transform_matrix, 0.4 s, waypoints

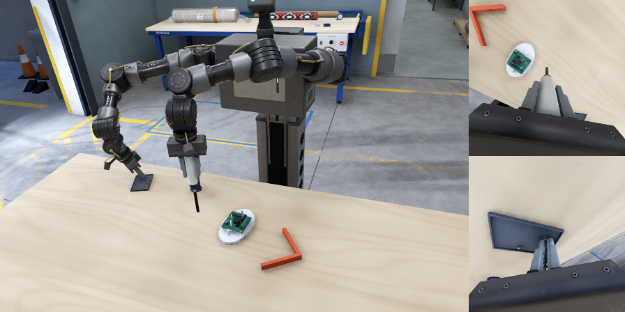R 377 -466 18, -33 20 -92, -52 -86 0, 4. L 579 -48 258, 0 0 -100, 42 -91 0, 30. Base. Camera 1323 507 865, -75 -40 -52, -43 90 -7
right matrix: 0.792 -0.516 -0.325 0.377 -0.476 -0.856 0.199 -0.466 -0.381 -0.003 -0.925 0.018; gripper: 0.004
left matrix: 0.908 0.420 0.004 0.579 0.420 -0.908 -0.001 -0.048 0.003 0.003 -1.000 0.258; gripper: 0.030
base: 0.000 0.000 0.000

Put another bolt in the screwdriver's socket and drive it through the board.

right matrix: 0.806 -0.516 -0.291 0.381 -0.486 -0.857 0.174 -0.468 -0.339 0.001 -0.941 0.017; gripper: 0.007
left matrix: 0.909 0.418 0.005 0.579 0.418 -0.909 -0.002 -0.047 0.004 0.004 -1.000 0.259; gripper: 0.020
